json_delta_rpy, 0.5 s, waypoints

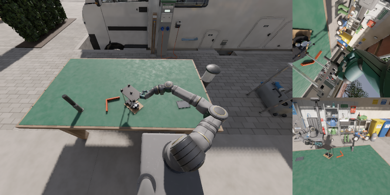R 462 214 210, 49 81 -33, -86 50 -4, 0, tips 14 33 90, 16 44 92, 5 37 59. Base. Head 1 55. Camera 12 160 799, 58 1 -82, 2 -100 0

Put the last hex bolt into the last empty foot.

{"arm": {"position": {"x": 0.1, "y": -0.3, "z": -0.3}, "thumb": {"thumb_x": -0.1, "thumb_y": -2.0, "thumb_z": 0.2}, "index": {"index_x": 0.0, "index_y": 2.0, "index_z": 0.3}, "middle": {"middle_x": 0.0, "middle_y": 0.0, "middle_z": 0.1}}}
